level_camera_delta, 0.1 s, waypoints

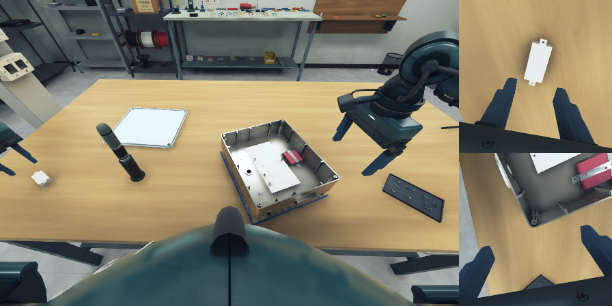R 299 298 270, 0 100 0, -18 0 98, 102. L -636 400 309, 0 100 0, 51 0 86, 44. Base. Head 0 48. Camera 496, 0 74 67, 100 0 0

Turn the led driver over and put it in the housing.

R500500501500500500500 L501500500 B503532484 E502500
